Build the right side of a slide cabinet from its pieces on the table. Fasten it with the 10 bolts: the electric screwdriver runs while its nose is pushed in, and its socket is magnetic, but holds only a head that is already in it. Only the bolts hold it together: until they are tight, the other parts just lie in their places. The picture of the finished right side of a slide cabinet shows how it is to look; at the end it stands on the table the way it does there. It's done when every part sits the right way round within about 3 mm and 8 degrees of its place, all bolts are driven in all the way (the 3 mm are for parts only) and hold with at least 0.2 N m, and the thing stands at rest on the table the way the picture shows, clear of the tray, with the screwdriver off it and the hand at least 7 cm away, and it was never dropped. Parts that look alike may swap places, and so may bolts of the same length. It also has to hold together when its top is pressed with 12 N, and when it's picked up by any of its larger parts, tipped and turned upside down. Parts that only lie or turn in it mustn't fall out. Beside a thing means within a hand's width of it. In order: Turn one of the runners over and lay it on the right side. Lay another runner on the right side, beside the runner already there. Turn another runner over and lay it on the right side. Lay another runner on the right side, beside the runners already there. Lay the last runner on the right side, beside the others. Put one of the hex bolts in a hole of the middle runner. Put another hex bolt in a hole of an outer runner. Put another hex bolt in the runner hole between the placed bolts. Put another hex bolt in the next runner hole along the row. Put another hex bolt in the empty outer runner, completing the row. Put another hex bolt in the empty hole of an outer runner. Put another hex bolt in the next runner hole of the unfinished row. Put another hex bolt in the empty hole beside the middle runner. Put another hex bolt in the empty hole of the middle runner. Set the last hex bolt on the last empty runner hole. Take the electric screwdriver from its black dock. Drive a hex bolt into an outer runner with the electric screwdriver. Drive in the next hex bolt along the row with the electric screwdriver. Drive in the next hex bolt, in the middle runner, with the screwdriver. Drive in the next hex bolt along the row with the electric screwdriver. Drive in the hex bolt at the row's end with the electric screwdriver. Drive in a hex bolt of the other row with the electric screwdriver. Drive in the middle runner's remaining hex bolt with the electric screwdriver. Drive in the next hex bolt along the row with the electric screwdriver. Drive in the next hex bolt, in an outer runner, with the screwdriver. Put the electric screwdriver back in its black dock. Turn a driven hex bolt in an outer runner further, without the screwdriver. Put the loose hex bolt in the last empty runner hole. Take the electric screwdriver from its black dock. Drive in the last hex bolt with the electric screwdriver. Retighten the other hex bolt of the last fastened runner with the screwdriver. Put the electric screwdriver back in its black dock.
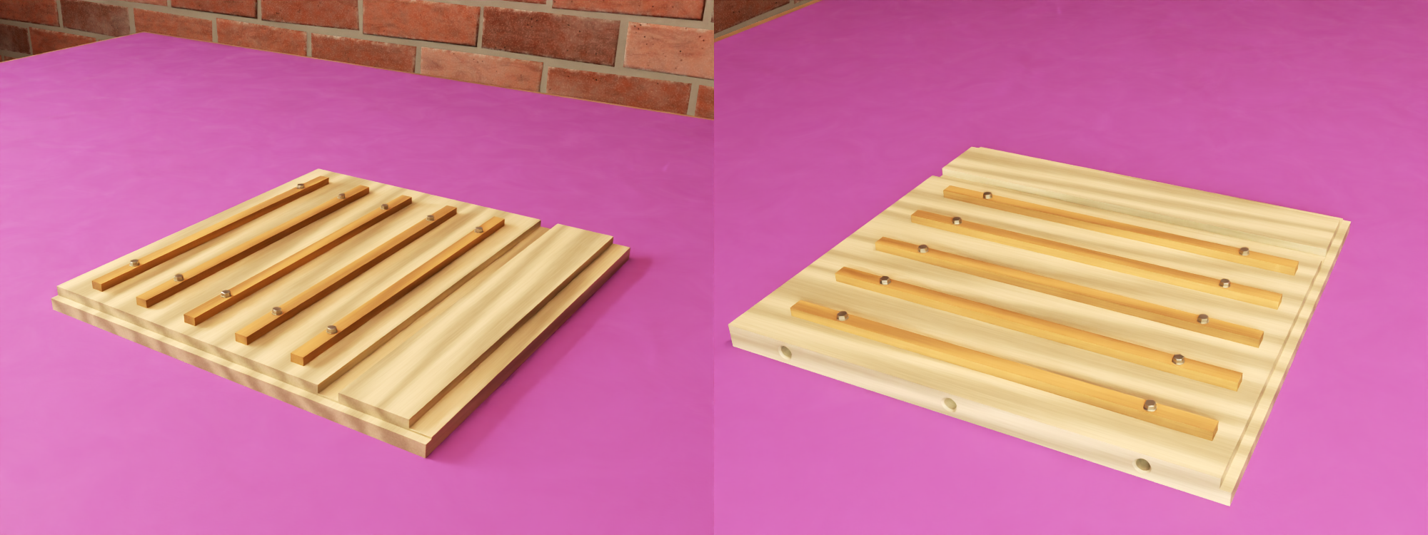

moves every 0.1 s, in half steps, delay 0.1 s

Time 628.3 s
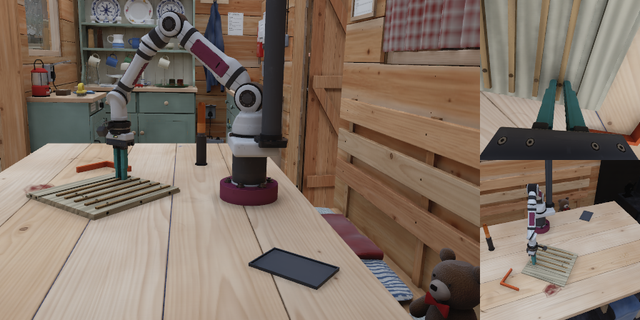C512 R408591587500600498411501546013

R500500500500502500500
R500498500500512500500
R500494500500526500500
R500492500502540499500
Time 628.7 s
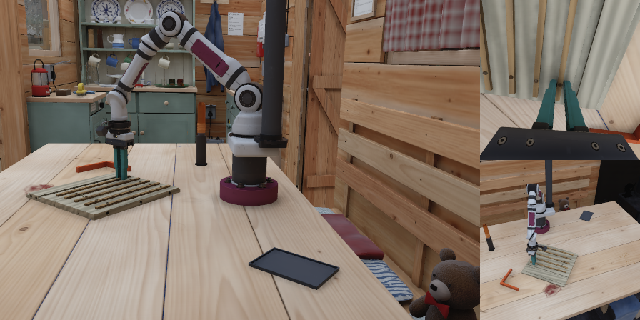C512 R408590587500600498414501551013

R500492500502546499500
R499492498500540500500
R499494498500526500500
R500498500500512500500
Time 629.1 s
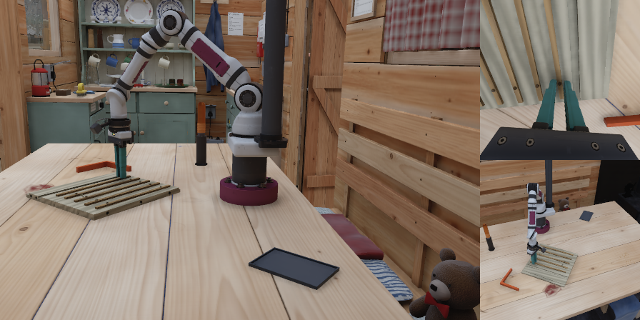C512 R408589587500600499432501574013

hold
hold
hold
hold
